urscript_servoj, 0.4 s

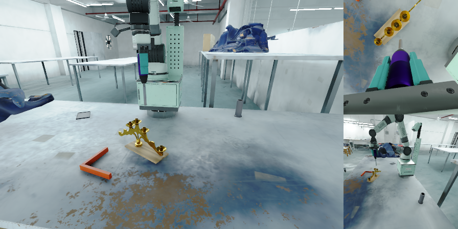R joints -3 15 5 114 -1 52 -111, 401 21 329, -1 0 -100, -87 -49 0, 36. Camera 1032 231 401, -92 -14 -36, -15 99 0
servoj([-0.0495, 0.2552, 0.0887, 1.9868, -0.0255, 0.9036, -1.9367])
rq_move(158)

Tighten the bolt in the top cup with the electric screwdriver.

servoj([0.0172, 0.3165, 0.0755, 1.9289, -0.0217, 0.8983, -2.0552])
rq_move(185)
